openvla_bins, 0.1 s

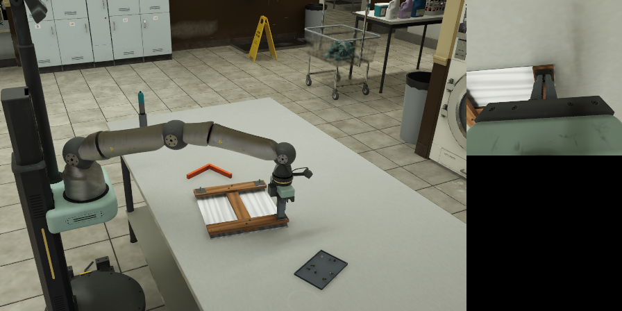R 162 195 1543, 0 89 45, 26 44 -86, 5. Base. Camera 919, 0 -89 -45

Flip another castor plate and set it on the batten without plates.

128 128 128 128 128 128 1 128 128 128
